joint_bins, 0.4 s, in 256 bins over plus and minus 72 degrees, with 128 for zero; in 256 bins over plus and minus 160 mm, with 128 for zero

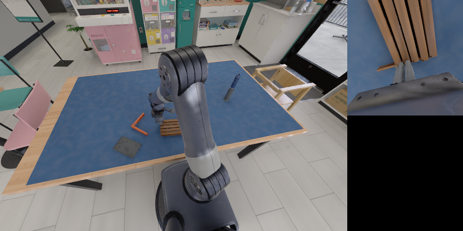R joints -19 38 98 0 43 116, 450 136 41, 0 0 -100, -99 12 0, 6. Torso joints 430. Base. Camera 14 139 687, 59 -12 -80, -20 -98 0

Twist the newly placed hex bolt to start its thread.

128 128 128 128 128 128 9 128 128 128 128
